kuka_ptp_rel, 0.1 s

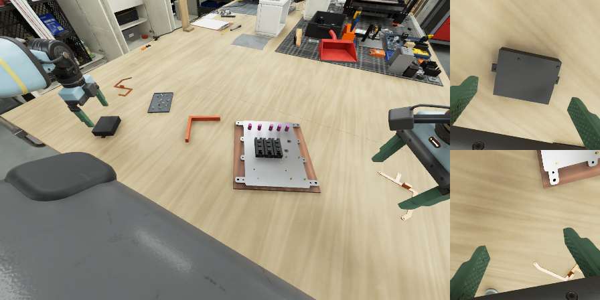R joints 133 41 -92 107 -79 93 -49, 489 -180 200, 0 0 -100, 91 42 0, 91. L joints 117 86 -94 71 -87 83 103, 412 691 79, 0 -1 -100, 88 48 0, 109. Torso joints 357. Base. Head 28 52. Camera 197 35 491, 54 29 -79, 47 -88 0

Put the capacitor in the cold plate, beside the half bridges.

L: PTP_REL {A1 -0.45, A2 -0.25, A3 -0.22, A4 -0.42, A5 0.16, A6 -0.53, A7 0.05}
